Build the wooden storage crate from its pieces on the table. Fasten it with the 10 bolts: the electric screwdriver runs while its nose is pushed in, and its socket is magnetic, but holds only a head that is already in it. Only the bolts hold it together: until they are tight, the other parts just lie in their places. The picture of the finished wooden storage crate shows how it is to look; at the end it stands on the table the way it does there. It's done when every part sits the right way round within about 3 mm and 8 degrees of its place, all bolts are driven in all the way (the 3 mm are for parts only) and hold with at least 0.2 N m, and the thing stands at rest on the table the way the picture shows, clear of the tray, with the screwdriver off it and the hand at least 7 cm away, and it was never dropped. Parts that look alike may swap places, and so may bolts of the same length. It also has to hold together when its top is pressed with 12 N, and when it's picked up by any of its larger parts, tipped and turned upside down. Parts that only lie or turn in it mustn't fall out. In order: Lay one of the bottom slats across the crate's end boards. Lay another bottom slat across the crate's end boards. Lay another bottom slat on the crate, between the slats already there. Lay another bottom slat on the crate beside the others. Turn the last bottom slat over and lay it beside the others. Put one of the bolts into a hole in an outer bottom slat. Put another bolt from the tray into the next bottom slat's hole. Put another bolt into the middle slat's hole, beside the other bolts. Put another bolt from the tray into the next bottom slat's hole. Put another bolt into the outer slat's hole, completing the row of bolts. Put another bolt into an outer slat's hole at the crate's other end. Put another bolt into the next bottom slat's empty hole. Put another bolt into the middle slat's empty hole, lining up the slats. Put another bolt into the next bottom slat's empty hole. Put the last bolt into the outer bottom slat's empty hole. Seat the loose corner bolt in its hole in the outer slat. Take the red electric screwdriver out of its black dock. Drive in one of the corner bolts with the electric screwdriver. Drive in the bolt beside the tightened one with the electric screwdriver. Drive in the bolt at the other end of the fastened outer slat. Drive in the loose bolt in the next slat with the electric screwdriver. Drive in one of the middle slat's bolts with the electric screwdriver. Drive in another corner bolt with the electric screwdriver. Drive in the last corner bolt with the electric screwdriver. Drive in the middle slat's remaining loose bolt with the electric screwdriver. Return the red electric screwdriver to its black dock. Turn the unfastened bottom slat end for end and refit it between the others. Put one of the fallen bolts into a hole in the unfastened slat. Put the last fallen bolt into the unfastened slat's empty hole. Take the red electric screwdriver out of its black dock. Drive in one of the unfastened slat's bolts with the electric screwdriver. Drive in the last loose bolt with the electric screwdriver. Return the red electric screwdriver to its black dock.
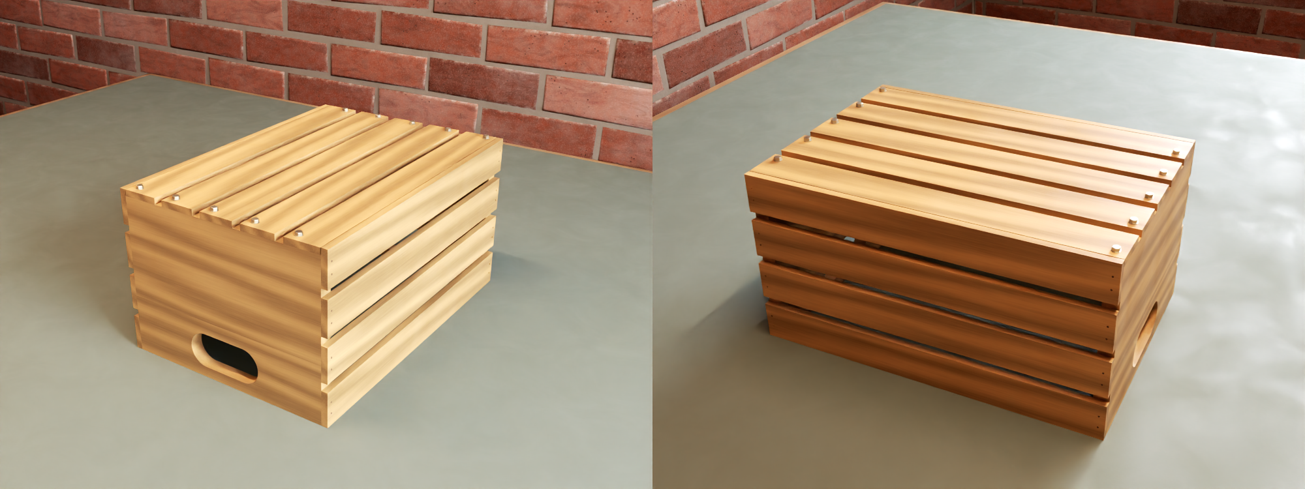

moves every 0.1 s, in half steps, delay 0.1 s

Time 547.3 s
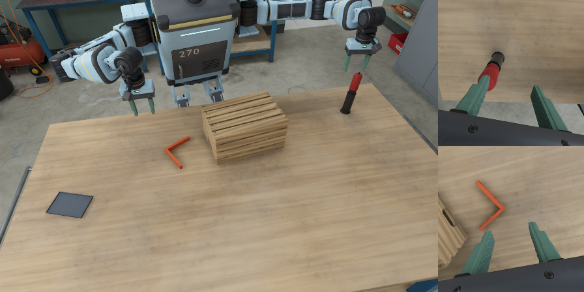C546 R423669457501600500401501485052e355634487 L640670517500600500400500501061e613633587

R474498499 L548516529500476498500
L521532512500490498500
L506522501
hold
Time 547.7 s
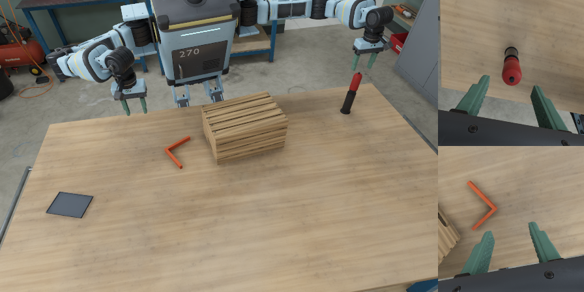C546 R418669457500600501401500485052e351634491 L649674523501600500401501487061e613633590

hold
hold
L500502500
hold
hold
